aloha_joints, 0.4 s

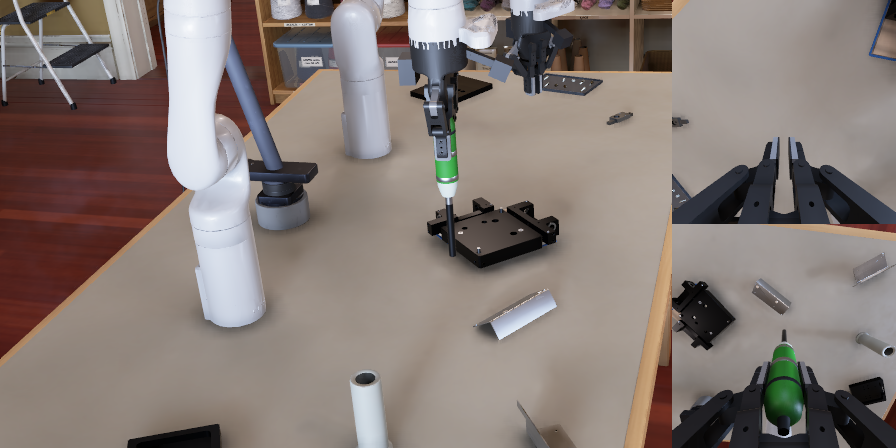R joints -3 9 -6 97 1 75 3, 424 -315 310, -1 0 -100, 10 -100 0, 31. L joints -5 18 -12 114 5 49 26, 420 299 172, 0 0 -100, -58 -81 0, 10. Camera 810 -1582 851, -36 82 -44, 93 35 -12
[-0.085, 0.311, -0.209, 1.986, 0.085, 0.850, 0.452, 0.12, -0.057, 0.154, -0.110, 1.685, 0.013, 1.308, 0.045, 0.36]

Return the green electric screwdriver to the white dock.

[-0.084, 0.311, -0.209, 1.986, 0.086, 0.851, 0.451, 0.12, -0.513, 0.153, -0.330, 1.637, 0.054, 1.367, 0.474, 0.00]
